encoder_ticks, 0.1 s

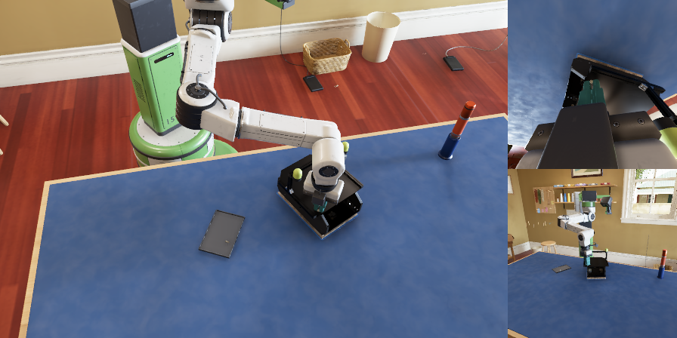R joints 50 89 -100 94 95 -78 110, 886 -78 880, -6 11 -99, -92 -40 1, 5. Torso joints 382. Base. Camera 1266 -677 1819, -49 44 -75, 67 74 0
2613,3060,908,3122,3130,1166,3298,5,382,0,0,2048

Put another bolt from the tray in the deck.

2612,3057,906,3120,3128,1167,3297,0,382,0,0,2048
